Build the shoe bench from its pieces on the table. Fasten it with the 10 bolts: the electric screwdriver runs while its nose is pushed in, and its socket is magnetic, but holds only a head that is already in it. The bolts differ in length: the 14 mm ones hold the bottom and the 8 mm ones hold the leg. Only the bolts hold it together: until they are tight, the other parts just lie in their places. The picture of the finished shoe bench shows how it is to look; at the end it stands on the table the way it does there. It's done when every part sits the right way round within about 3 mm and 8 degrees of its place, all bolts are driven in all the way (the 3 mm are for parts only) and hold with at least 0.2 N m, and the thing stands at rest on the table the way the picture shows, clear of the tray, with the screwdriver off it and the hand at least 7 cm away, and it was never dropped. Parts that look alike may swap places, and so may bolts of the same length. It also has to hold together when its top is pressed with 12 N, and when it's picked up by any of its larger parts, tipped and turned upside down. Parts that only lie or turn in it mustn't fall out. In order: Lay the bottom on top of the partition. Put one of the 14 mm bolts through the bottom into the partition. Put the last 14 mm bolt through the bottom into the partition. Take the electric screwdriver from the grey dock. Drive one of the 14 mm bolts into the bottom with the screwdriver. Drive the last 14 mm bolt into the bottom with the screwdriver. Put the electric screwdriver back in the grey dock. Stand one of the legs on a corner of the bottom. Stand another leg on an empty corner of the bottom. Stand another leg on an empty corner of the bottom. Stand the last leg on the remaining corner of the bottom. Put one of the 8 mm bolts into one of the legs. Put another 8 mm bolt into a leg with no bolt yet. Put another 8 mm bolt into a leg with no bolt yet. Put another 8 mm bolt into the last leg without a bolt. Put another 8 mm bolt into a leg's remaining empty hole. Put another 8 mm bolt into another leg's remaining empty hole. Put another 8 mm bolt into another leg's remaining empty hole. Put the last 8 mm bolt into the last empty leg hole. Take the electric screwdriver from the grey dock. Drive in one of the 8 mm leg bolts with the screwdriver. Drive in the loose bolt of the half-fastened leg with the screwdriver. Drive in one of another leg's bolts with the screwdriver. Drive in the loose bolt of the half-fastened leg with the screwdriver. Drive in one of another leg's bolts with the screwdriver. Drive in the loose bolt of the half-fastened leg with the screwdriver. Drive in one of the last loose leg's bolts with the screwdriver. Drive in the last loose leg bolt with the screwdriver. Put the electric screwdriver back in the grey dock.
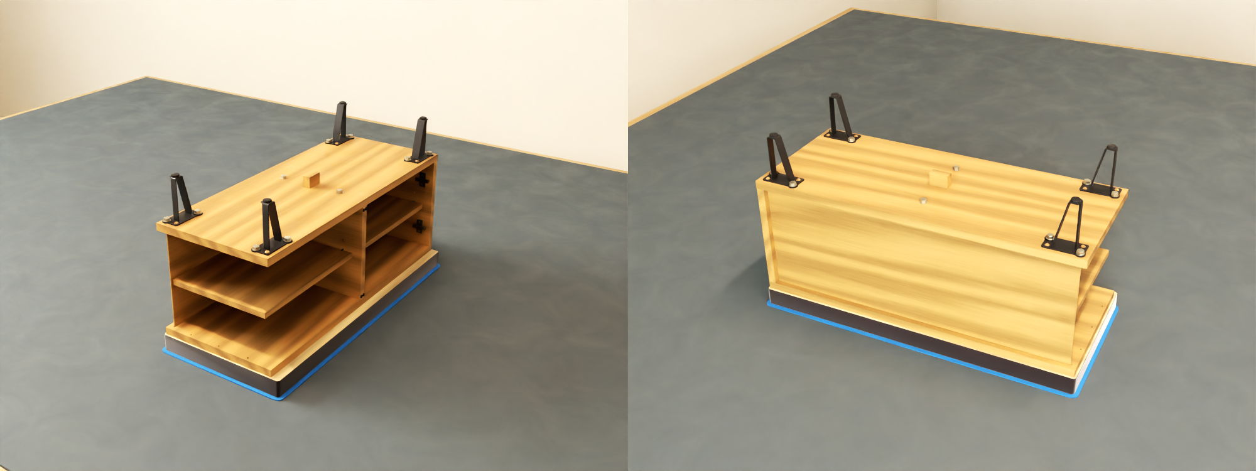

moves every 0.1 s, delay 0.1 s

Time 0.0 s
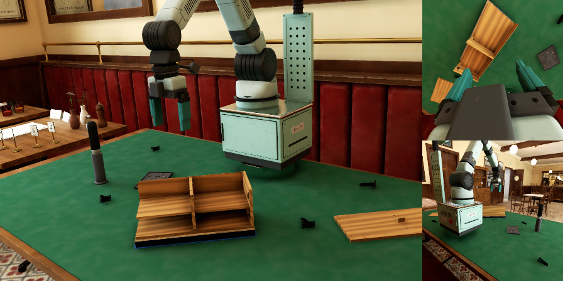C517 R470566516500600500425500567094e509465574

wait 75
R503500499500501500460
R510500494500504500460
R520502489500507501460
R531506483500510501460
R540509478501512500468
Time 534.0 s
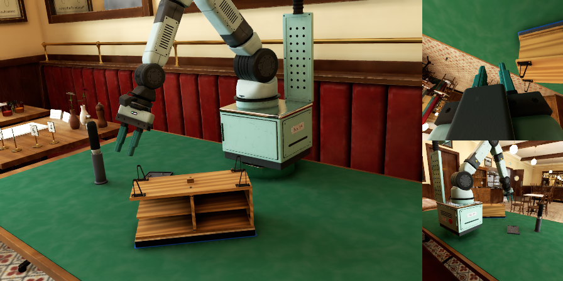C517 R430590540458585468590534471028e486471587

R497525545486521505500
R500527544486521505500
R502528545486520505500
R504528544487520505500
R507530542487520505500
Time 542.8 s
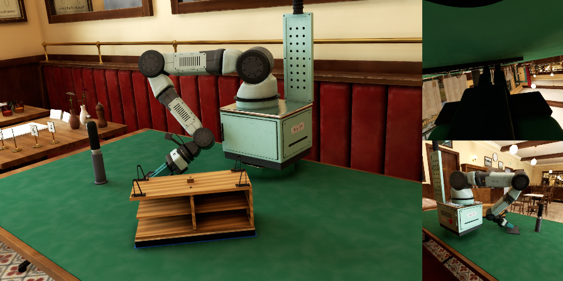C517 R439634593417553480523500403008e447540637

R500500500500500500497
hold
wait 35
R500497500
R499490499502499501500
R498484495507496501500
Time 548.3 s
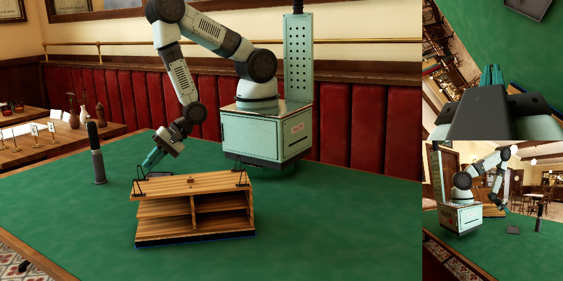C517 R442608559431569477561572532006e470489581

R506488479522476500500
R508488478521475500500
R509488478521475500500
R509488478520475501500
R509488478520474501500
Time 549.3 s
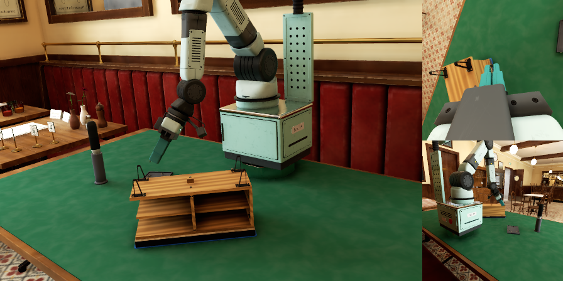C517 R453596538449582475491525597006e502470570

R513490479517472500500
R514491479516472499500
R516491479515471499500
R517491480514471500500
R518491480514470500500
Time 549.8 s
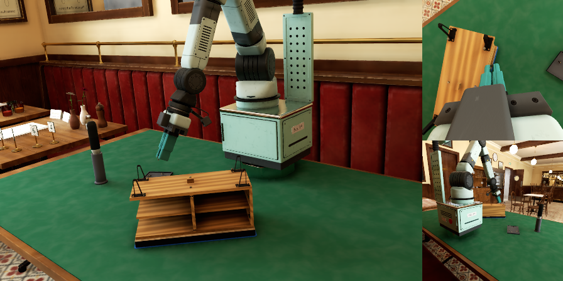C517 R462591527462589476442497581006e516468566

R517493482513471499500
R518494481513470499500
R519495482511470499500
R520495482511469498500
R520495482510469498500
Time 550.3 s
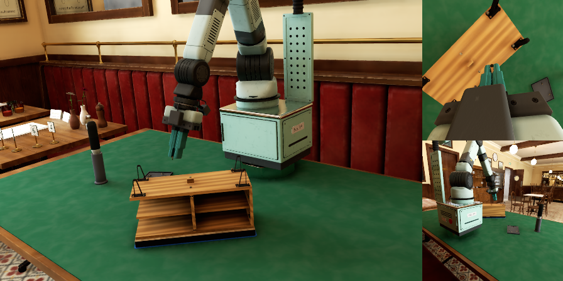C517 R472588518475595479408484536006e519467566

R521496482509469498500
R522497481508470497500
R523498481508469497500
R523500482507469497500
R524501482506469496500
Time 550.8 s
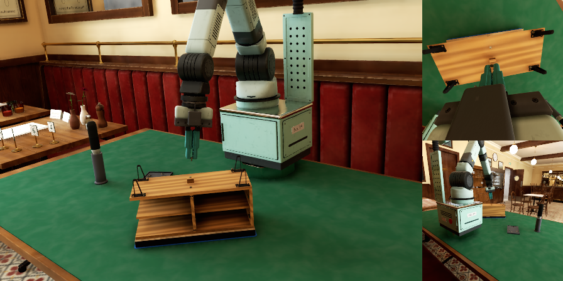C517 R484586509490598484404486477006e515468566

R526503482505469495500
R528505482504468495500
R528509483503470494500
R527512483502473494500
R523513485501480495500
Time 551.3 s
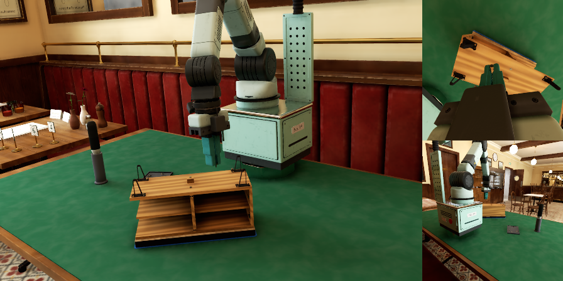C517 R499590500506599491430498429006e508474561

R517511489500488497500
R508506495500495498500
hold
hold
hold
hold
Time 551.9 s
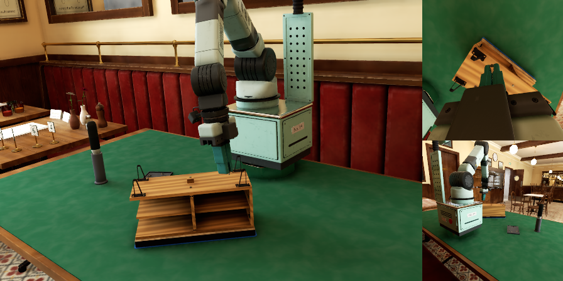C517 R504593498510599492438500421006e506477559

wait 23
R502503503
R506508506
R509512509
R510515510
R508516507
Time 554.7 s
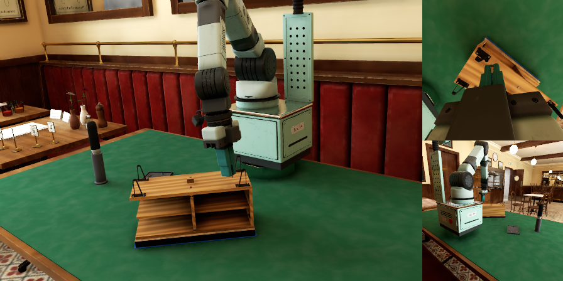C517 R506597501510599492438500421006e506477558

R505514503
R503509501
R501505501
R500503500
R500502500
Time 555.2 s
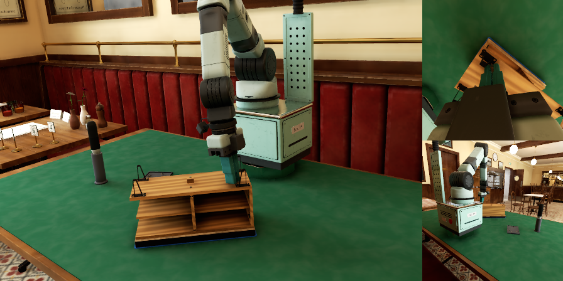C517 R508602502510599492438500421006e506479556

R500502500
R500503500
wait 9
R500503499
R500503498
hold
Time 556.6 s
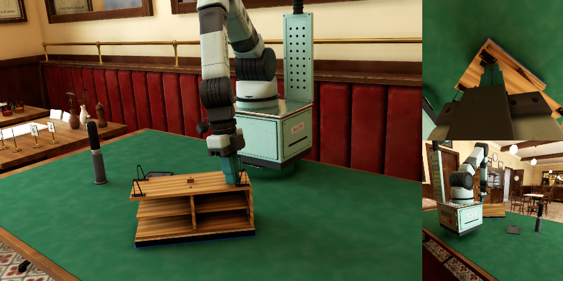C517 R508602502511599492438500421006e506479556

R501502498
R501501499
R502500500
hold
R502500501
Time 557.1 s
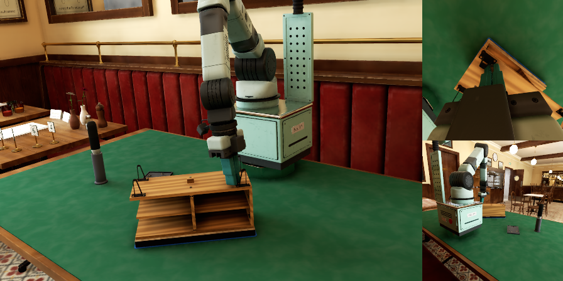C517 R508603502510599492438500421006e507479555

R501500501
R501499502
R500499502
hold
R499500501
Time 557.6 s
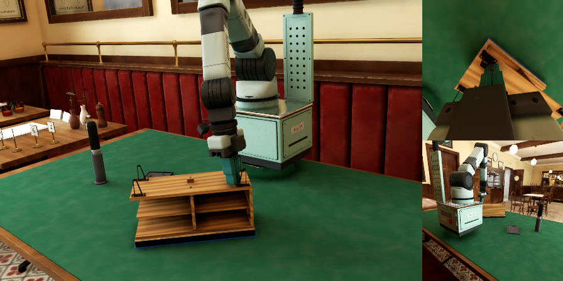C517 R508602502510599492438500421006e506479556

R498500501
R498500500
R498500500
R498500499
R499500499
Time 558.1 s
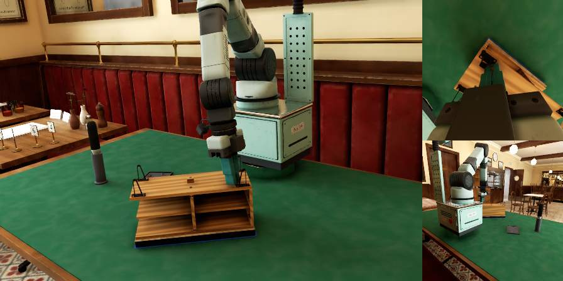C517 R508603502511599492438500421006e506479556

R500500499
R501500500
hold
hold
hold
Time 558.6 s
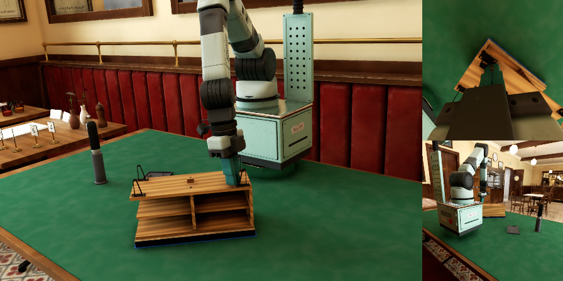C517 R508603502510599492438500421006e506479555

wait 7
R499501500
hold
R499500501500500500516
hold
hold
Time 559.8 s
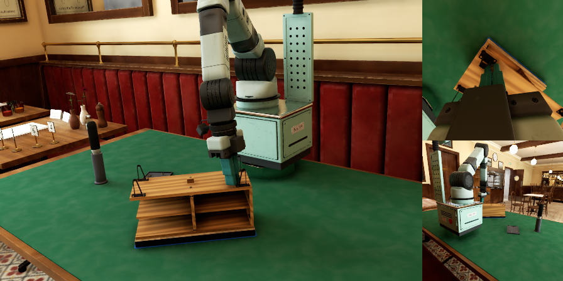C517 R508603502510599492438500421010e506480555

R500500500
hold
hold
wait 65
R499494501
R498485502
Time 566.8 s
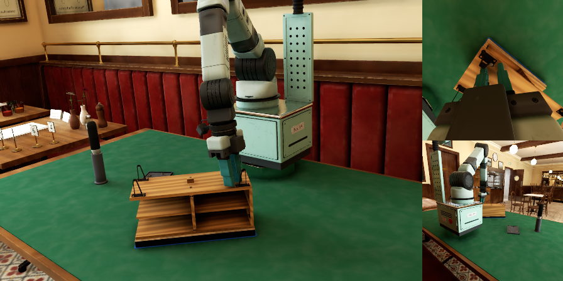C517 R508602502510599492438500421022e506479556

R496477503500503499500
R493472506501509497506
R488475509502517495500
R484484512503525493500
R482491513503529491500
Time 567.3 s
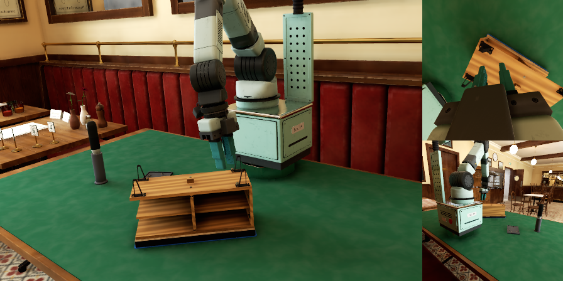C517 R503590506515599492422506438028e505472565

R482494514503530491500
R481496514503530491500
R481498514503530492500
R481500515503530492500
R480502515503530491500
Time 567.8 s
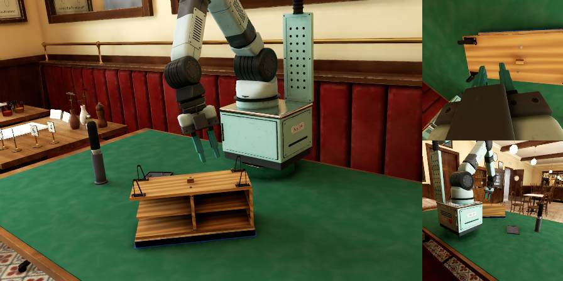C517 R492588513524596487403523490028e499471571

R480504514503529491500
R481505515504529491500
R481505517503530491500
R481505517503530491500
R481506516503529491500
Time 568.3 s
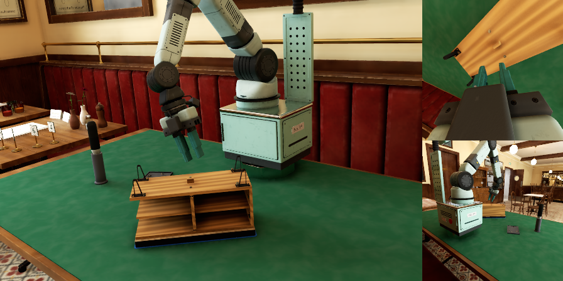C517 R482591521530593478418537543028e492472576

R481507517503530491500
R482508518502530491500e489503509
R482509518502530490500
R482509518502529489500
R482509519501529489500
